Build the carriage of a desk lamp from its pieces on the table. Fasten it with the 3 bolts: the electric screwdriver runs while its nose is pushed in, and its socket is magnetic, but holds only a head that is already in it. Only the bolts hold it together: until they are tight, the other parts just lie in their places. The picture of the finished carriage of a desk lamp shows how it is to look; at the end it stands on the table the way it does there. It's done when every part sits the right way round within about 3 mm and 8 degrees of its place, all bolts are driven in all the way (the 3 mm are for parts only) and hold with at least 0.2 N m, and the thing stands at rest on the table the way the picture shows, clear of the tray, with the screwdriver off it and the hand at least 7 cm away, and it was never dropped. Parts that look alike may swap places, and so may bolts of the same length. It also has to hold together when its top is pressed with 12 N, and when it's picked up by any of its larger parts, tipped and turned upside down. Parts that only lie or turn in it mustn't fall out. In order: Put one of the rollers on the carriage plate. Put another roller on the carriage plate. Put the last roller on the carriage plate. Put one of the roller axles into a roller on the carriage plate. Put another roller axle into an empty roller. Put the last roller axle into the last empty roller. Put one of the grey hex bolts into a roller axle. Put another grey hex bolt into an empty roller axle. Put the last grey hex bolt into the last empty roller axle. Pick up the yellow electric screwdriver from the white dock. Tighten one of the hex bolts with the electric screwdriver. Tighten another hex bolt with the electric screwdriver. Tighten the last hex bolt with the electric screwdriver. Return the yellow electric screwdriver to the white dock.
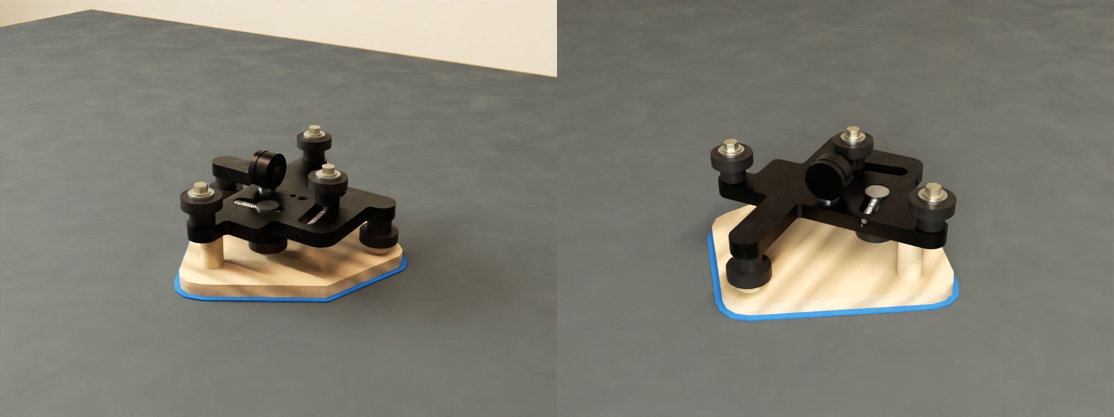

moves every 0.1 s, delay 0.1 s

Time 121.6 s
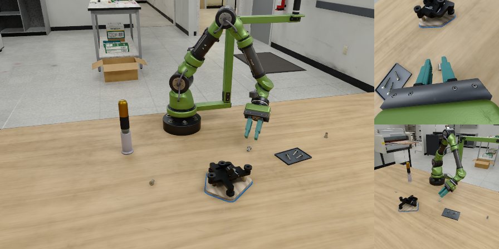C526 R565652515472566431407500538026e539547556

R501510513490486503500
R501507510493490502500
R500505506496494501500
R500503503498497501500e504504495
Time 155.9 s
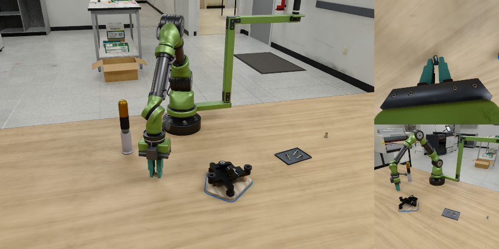C526 R479660467500600500599500483015e492548521

R503510506
R501510502
R501507500
R500504500
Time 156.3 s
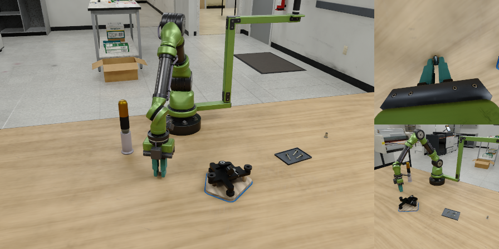C526 R481663471500600500599500483015e492548522

R500501500
hold
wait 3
R500500500500500500514
R500500500500500500511
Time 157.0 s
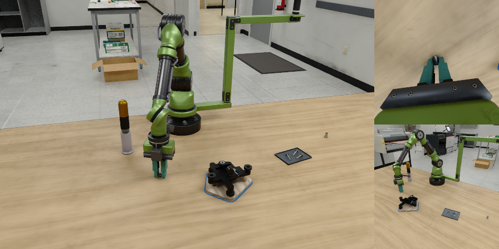C526 R481665471500600500599500483015e492549521

hold
hold
hold
hold
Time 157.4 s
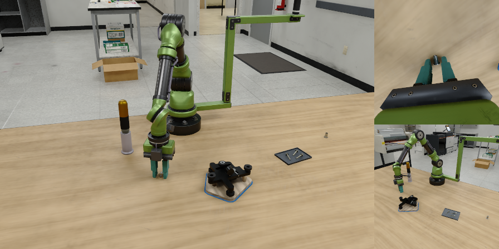C526 R481665471500600500599500483026e492549521

hold
R499499500502500499500
R500498500505500499500
R500498500508500498500
R500498501511500498500
R500497501515500498500
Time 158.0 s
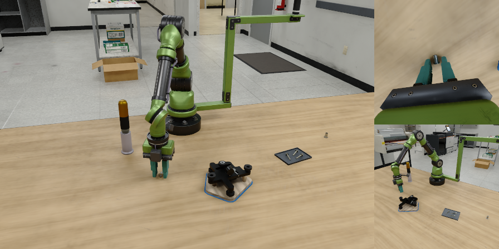C526 R481664471502600507599500483026e492550519

R500497501517500497500
R500498501517500497500
R501499501517500497500
R501499501517500497500
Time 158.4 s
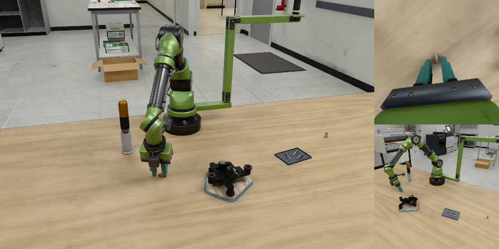C526 R481663471505596528598500483026e491557511

R500499501517500497500
R500498502517500497500
R500498502518499497500
R500499502518500497500
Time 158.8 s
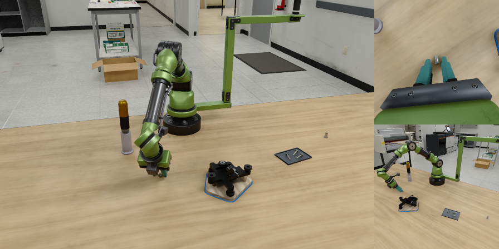C526 R481662472510583555599500483026e490568502

R500499502517500497500
R500499501516500498500
R501499501514500498500
R501499501511500498500
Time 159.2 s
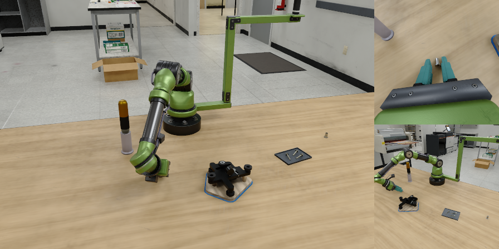C526 R481661472512568572599500484026e488583494

R500499500508500499500
R500500500505500499500
R501500500503500499500
hold
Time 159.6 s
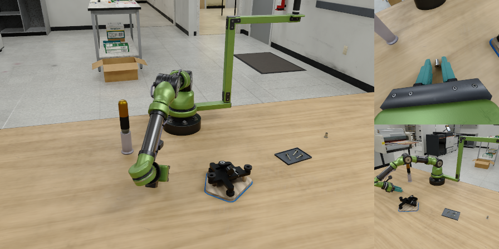C526 R481661472514556582599500484026e488591492

hold
hold
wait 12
R499501501
R499502501500499500500
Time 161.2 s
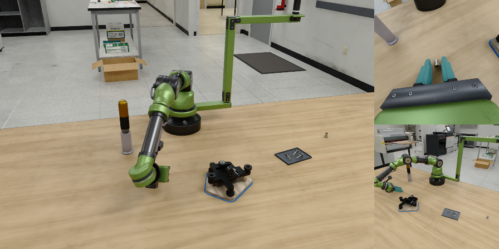C526 R481661472514555583599500484026e488592491

R500503500
R500504500
R500505500
R500505500
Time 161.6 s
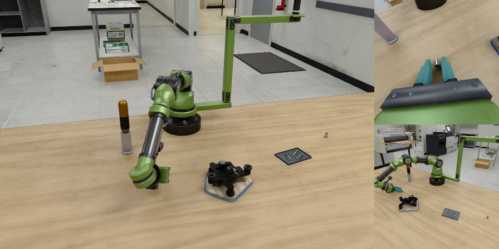C526 R481662472513555583599500484026e488593491

R500505500
R500500500
hold
hold
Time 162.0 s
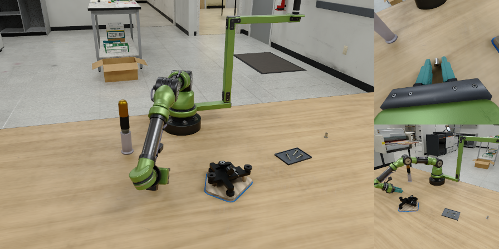C526 R481663472513554583599500484026e488594491

hold
hold
hold
R500500500500500500474
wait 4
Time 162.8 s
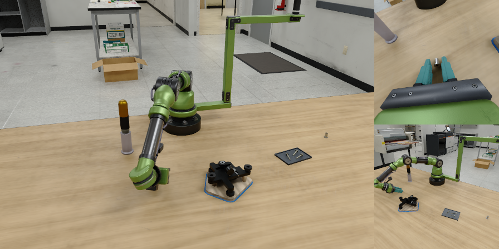C526 R481663472513554583599500484026e488593491

hold
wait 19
R500497500
R501492500
R503484499497499501500
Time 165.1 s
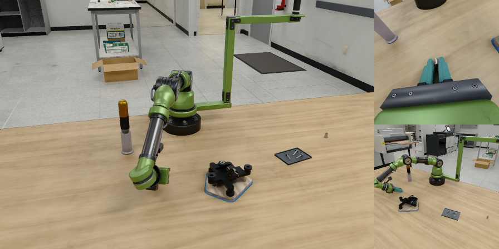C526 R481662472513554583599500484015e488593491

R506476497493498501500
R512473493486496501500
R519475489479494502500
R523479487474493503500
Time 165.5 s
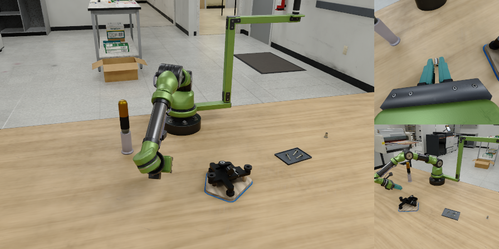C526 R483655471511561578599500487015e491580495

R526483487473493502500
R526487487473493501500
R525490487474493500500
R526493488474492499500
